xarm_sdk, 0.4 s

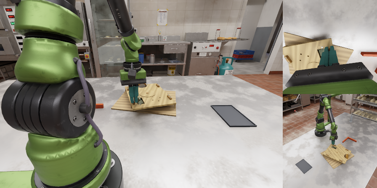R 312 -103 63, 0 0 -100, -20 98 0, 6. Camera -174 -122 314, 90 -2 -43, -3 -100 -1
arm.set_servo_cartesian([311.7, -103.5, 62.9, -179.9, -0.2, -168.3])
arm.set_gripper_position(50)

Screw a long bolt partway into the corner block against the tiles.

arm.set_servo_cartesian([312.4, -102.8, 61.9, -180.0, 0.0, -167.8])
arm.set_gripper_position(149)
